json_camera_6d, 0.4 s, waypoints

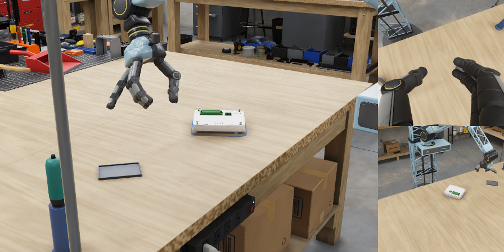R -87 -76 1363, 28 94 -19, -89 18 -43, 60, tips 0 -46 176, 30 37 178, 0 38 178, -30 124 157. Camera 602, -1 -93 -36
{"arm": {"position": [-0.087, -0.076, 1.363], "rotation": [0.369, -0.286, -0.884, -0.885, 0.181, -0.428], "gripper": 0.060, "thumb": [0.000, -0.046, 0.176], "index": [0.030, 0.037, 0.178], "middle": [0.000, 0.038, 0.178], "ring": [-0.030, 0.124, 0.157]}}

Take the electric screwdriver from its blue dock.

{"arm": {"position": [-0.121, -0.062, 1.270], "rotation": [0.584, -0.209, -0.784, -0.742, 0.256, -0.620], "gripper": 0.018, "thumb": [0.000, -0.022, 0.170], "index": [0.030, 0.019, 0.174], "middle": [0.000, 0.019, 0.174], "ring": [-0.030, 0.117, 0.163]}}
